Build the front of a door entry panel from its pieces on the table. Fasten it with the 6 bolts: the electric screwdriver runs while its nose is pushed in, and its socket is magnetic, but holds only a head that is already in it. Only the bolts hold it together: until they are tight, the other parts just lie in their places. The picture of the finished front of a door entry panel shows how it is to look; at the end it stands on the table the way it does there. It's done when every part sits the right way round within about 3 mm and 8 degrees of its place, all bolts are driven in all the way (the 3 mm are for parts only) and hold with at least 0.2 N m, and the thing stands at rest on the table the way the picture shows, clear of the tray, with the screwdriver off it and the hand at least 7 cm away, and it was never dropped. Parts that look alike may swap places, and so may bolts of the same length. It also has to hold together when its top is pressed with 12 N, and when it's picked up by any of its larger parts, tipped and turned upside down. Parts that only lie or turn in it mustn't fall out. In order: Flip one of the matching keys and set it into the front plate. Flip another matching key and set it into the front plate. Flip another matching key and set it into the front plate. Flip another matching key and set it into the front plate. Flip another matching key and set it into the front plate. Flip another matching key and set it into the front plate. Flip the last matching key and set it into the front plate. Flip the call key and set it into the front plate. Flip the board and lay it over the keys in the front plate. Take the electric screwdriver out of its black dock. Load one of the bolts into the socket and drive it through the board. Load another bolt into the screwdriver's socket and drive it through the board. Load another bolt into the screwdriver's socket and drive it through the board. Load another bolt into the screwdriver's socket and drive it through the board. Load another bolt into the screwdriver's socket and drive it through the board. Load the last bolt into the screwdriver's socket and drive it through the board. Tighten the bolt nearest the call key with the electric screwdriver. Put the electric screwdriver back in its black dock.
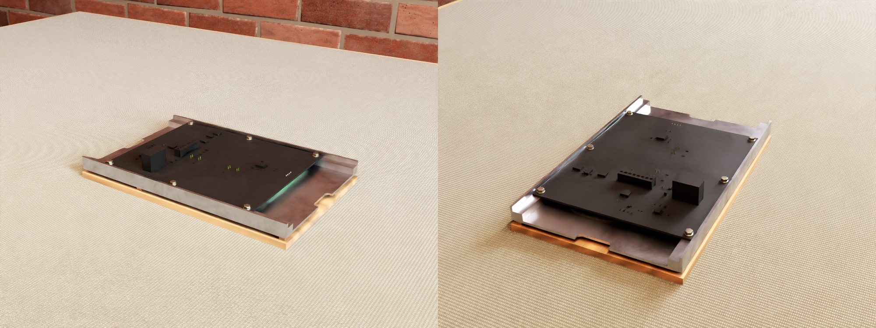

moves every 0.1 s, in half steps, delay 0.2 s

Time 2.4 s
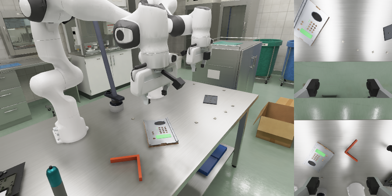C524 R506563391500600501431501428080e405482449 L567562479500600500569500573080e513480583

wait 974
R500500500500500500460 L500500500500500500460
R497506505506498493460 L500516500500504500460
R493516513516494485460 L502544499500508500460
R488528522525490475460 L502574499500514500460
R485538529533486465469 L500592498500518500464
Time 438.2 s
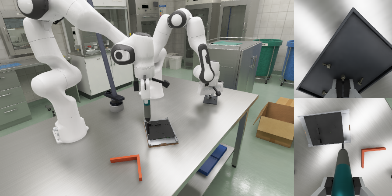C524 R496584435500600501502501400031e393480461 L615644559500600500404500473002e556499562

hold
hold
hold
hold
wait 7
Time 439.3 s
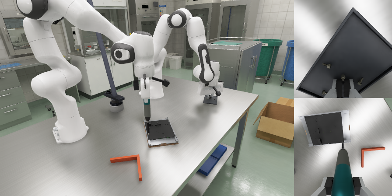C524 R496584435500600501502501400031e392480461 L615644559500600500404500473002e556499562

hold
hold
hold
hold
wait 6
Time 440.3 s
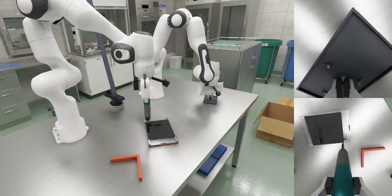C524 R496584435500600501502501400031e392480461 L615644559500600500404500473002e556499562

hold
hold
hold
hold
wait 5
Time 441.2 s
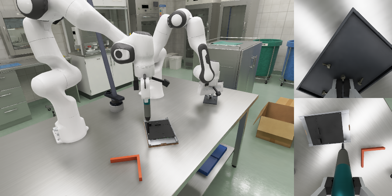C524 R496584435500600501502501400031e392480461 L615644559500600500404500473002e556499562

hold
hold
hold
hold
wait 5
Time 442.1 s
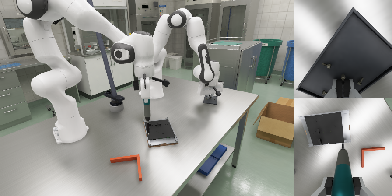C524 R496584435500600501502501400031e392480461 L615644559500600500404500473002e556499562

hold
hold
hold
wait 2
R500500500
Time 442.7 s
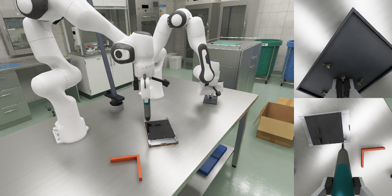C524 R496584435500600501502501400031e392480461 L615644559500600500404500473002e556499562

R500514500
R500528500
R498532500
R498524500
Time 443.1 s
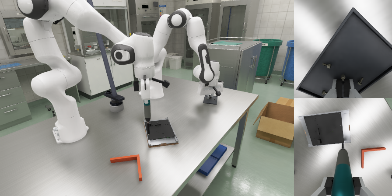C524 R496585435500600501502501400031e393480461 L615644559500600500404500473002e556499562

R500514500
R500508500
R500502498
R503500497
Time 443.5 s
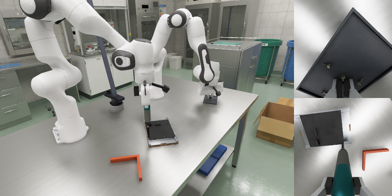C524 R495591435500600501502501400031e396480460 L615644559500600500404500473002e556499562

R502500499
R501498504
R497500505
R493500504
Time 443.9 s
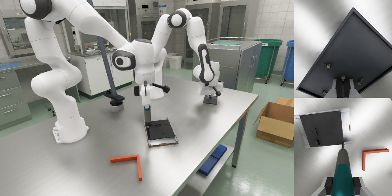C524 R496591435499600501502501400031e397480459 L615644559500600500404500473002e556499562

R494498499
R497498495
R503498495
R505500497
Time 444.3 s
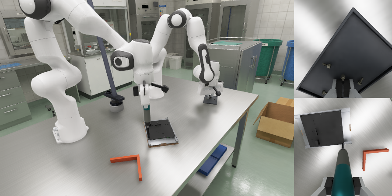C524 R495591435501600501502501400031e395480460 L615644559500600500404500473002e556499562

R506500501
R501500504
R499498506
R495498503
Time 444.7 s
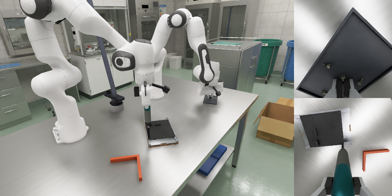C524 R496591435500600501502501400031e397480459 L615644559500600500404500473002e556499562

R494498501
R497498497
R501498496
R503498497
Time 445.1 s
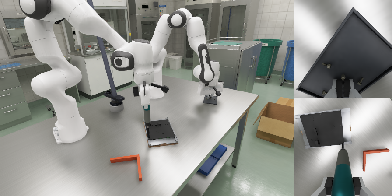C524 R495591435501600501502501400031e396480460 L615644559500600500404500473002e556499562

R504498501
hold
R500500502
hold
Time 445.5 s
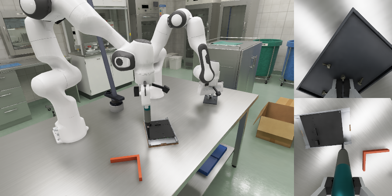C524 R496591435500600501502501400031e396480459 L615644559500600500404500473002e556499562

R498502500
R500502500
hold
hold
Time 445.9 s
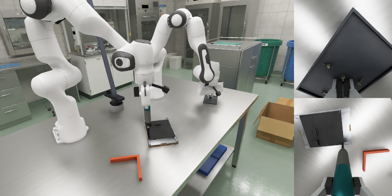C524 R495592435500600501502501400031e396480459 L615644559500600500404500473002e556499562

hold
hold
hold
hold
R500500500
R500502500
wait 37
L500496500
R498504500 L500474500
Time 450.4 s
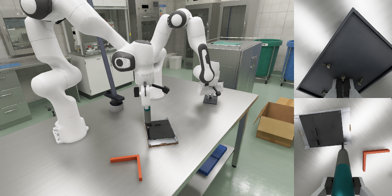C524 R496592435500600501502501400031e397480459 L615644559500600500404500473002e556499562

R498506501 L497448497
R498508501 L480430483498504501500
R498508501 L459430465495508505500
L439452448488514507500
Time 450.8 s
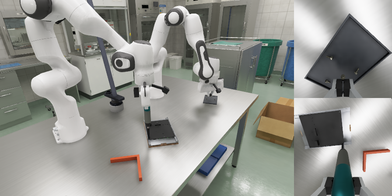C524 R495592435500600501502501400031e397480459 L614636559500600499404500474002e551495564

L424480438483518510500
L417496435481518512500
R498506500 L419498435481518512500
L419500435479520511500
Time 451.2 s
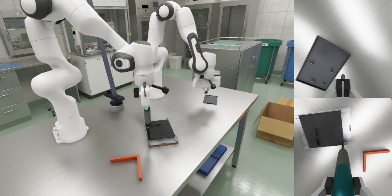C524 R495593435501600501502501400031e397480459 L600628547494599490401493485002e538487571

L420500433479520511500
R500504500 L418500431477520509500
R500504500500500502500 L419500429477520509500
R500504502 L418500431478518507500
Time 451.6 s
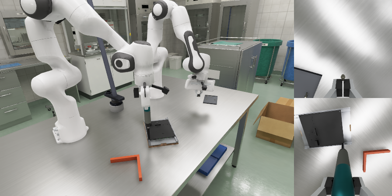C524 R495593435501600501502501400031e397480459 L583627534485596477401485500002e533485571

L416500430478518507500
R498504501 L418498433476518506500
L420498433476518506500
L420496433476518506500
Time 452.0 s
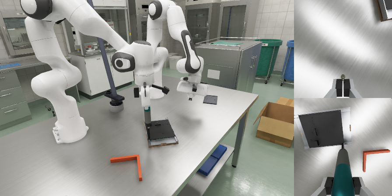C524 R495593435500600501502501400031e397480459 L565627519477590464403482517002e529484569

R498504500 L420496433476518506500
L421498435474516504500
R497504497 L419498435474516504500
R499504498 L417496435475516502500
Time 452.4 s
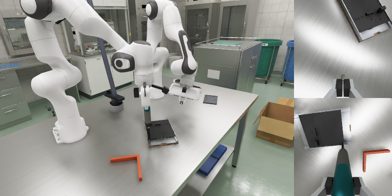C524 R495593435501600501502501400031e397480459 L548626504468582452407483532002e526484566

L419498435475514502500
R500504498 L417502435473514502500
R500504498 L420508431473514502500
R500504500 L431524436475512502500
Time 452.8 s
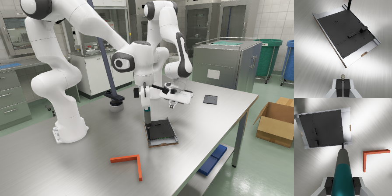C524 R495593435501600501502501400031e397480459 L531626491462571441411489545002e524486561

R498504501 L448540444477510501500
L465544458481508502500
L476538472487504501500
L489526485
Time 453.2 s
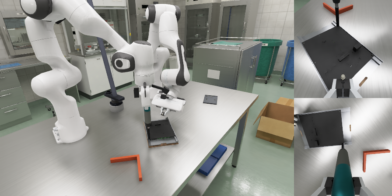C524 R495593435501600501502501400031e397480459 L517631478456560433416498554002e526492550

L494518492498500500500
L499510496
L500506500
R500500500 L502504500
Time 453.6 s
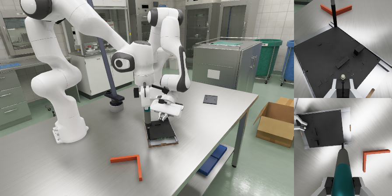C524 R495593435501600501502501400031e397480459 L515637475455557431417500555002e529497542

R500498500
R498498500 L500504500
L500506500
L500506500
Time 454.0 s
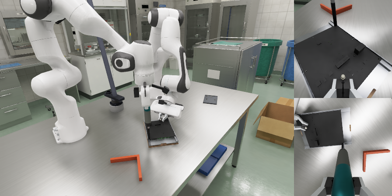C524 R495592435500600501502501400031e397480459 L515637475455557431416500555002e529498542

L500508500
hold
hold
hold
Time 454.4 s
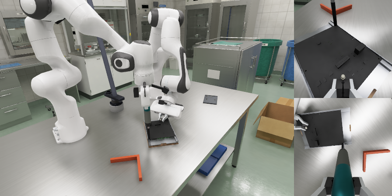C524 R495592435501600501502501400031e396480459 L515637474455557431417501555002e530498541

hold
hold
hold
R502498499
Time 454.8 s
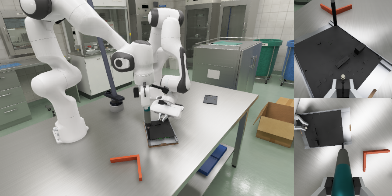C524 R495592435501600501502501400031e396480459 L515637474455557431417501555002e530498541

R502492499
R500476498
R500458498
R502450500
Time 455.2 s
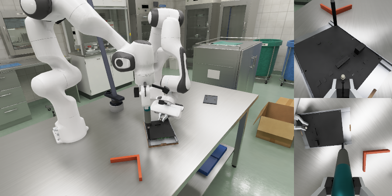C524 R495592435500600501502501400031e397480459 L515637474455557431417501555002e530498541

R500454500
R500464500
R500476500
R502488500
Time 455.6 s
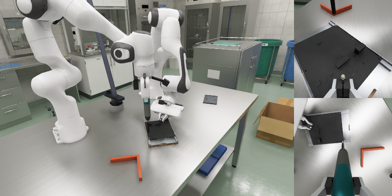C524 R495582435500600501502501400031e392480461 L515637474455557431417501555002e530498541

hold
hold
hold
hold
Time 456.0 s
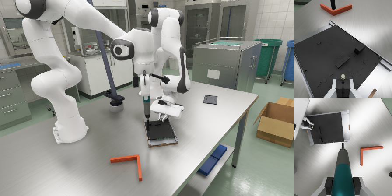C524 R496580435500600501502501400031e390480462 L515637474455557431417501555002e530498541

hold
R500498500
hold
hold
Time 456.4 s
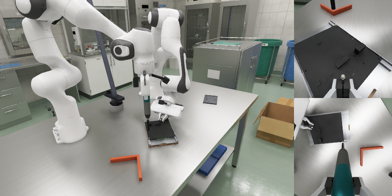C524 R496580435500600501502501400031e390480462 L515637474455557431417501555002e530498541

hold
hold
hold
hold
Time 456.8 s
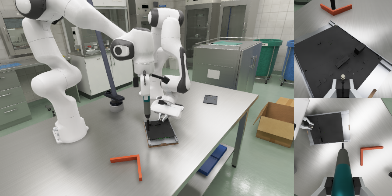C524 R496580435500600501502501400031e390480462 L515637474455557431417501555002e530498541

hold
hold
hold
hold
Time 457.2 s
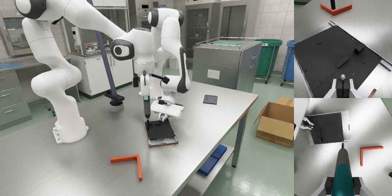C524 R496580435500600501502501400031e390480462 L515637474455557431417501555002e530498541

hold
hold
hold
hold
hold
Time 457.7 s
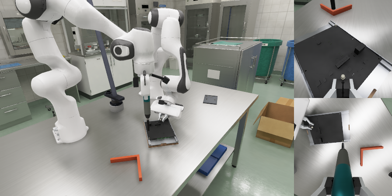C524 R496580435500600501502501400031e390480462 L515637474455557431417501555002e530498541

hold
hold
hold
hold
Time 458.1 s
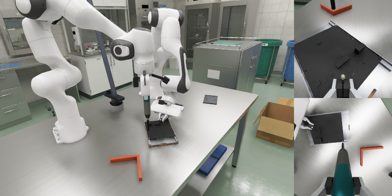C524 R496580435500600501502501400031e390480462 L515637474455557431417501555002e530498541

hold
hold
hold
hold
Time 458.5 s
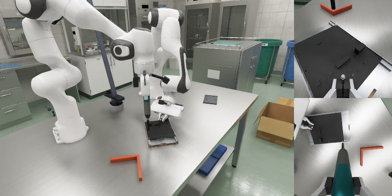C524 R496580435500600501502501400031e390480462 L515637474455557431417501555002e530498541

hold
hold
hold
hold
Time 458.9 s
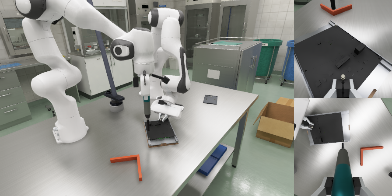C524 R496580435500600501502501400031e390480462 L515637474455557431417501555002e530498541

hold
hold
hold
hold
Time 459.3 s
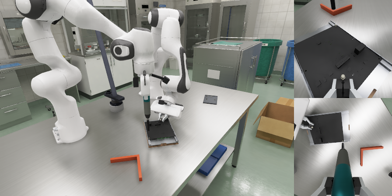C524 R496580435500600501502501400031e390480462 L515637474455557431417501555002e530498541

hold
hold
hold
hold
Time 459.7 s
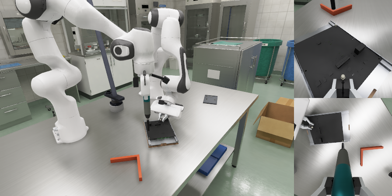C524 R496580435500600501502501400031e390480462 L515637474455557431417501555002e530498541

hold
hold
hold
hold
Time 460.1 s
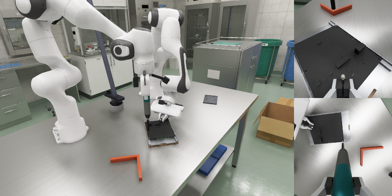C524 R496580435500600501502501400031e390480462 L515637474455557431417501555002e530498541

hold
hold
hold
hold
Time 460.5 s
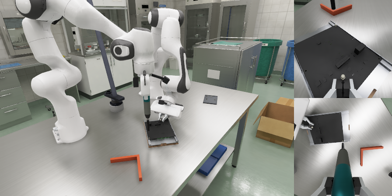C524 R496580435500600501502501400031e390480462 L515637474455557431417501555002e530498541

hold
hold
hold
hold
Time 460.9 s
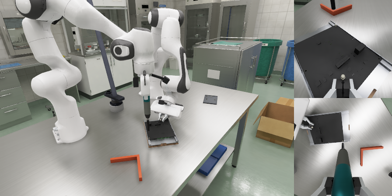C524 R496580435500600501502501400031e390480462 L515637474455557431417501555002e530498541

hold
hold
hold
hold
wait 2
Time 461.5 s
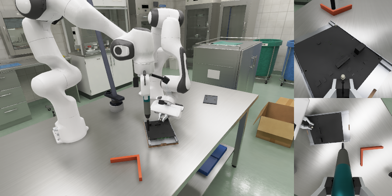C524 R496580435500600501502501400031e390480462 L515637474455557431417501555002e530498541

R500496500 L500506502
R500478500 L504492507
R502454500 L513474515
R509426504500502498500 L535456507495500503500
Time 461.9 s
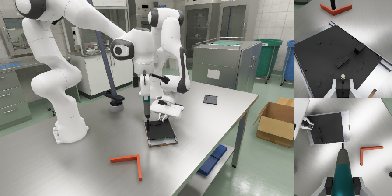C524 R495580435500600501502501400031e390480462 L515637474455557431417501555002e530498541

R519412507 L560448492490500508500
R540414514500502500500 L574452477485502511500
R560428523500502502500 L578460466483500512500
R577452529500502502500 L579464462481500512500
